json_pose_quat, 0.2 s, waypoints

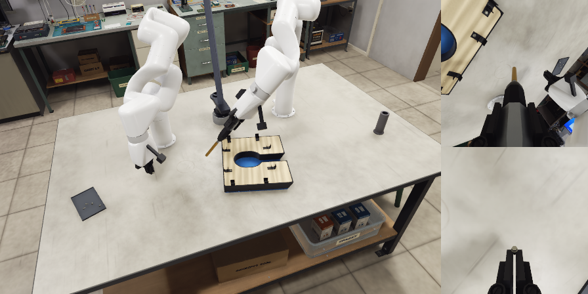R 352 -422 111, 5 4 -100, 63 -78 0, 3. L 421 -86 279, -17 -58 -79, 42 -77 47, 29. Camera 1276 -384 923, -74 21 -64, 32 95 -6
{"right": {"position": [0.352, -0.422, 0.111], "rotation": [0.010, -0.943, -0.332, -0.031], "gripper": 0.003}, "left": {"position": [0.421, -0.086, 0.279], "rotation": [0.284, 0.929, 0.182, -0.148], "gripper": 0.029}}

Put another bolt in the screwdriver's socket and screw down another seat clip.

{"right": {"position": [0.355, -0.376, 0.110], "rotation": [0.034, -0.891, -0.449, -0.061]}, "left": {"position": [0.403, -0.105, 0.265], "rotation": [0.333, 0.902, 0.220, -0.161], "gripper": 0.001}}
